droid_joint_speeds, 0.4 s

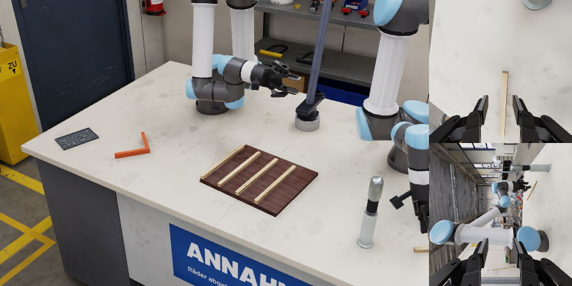R joints 22 16 147 252 27 -90, 249 31 299, 9 100 0, 0 0 -100, 42. L joints -31 4 139 160 100 -86, 476 565 75, 15 29 -94, -78 -55 -29, 42. Camera 1658 631 1026, -71 -46 -54, -54 84 -2

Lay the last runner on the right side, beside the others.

[0.00, 0.00, 0.00, 0.00, 0.00, 0.00, 0.51, -0.17, 0.17, -0.33, -0.72, -0.36, -0.19, 0.51]
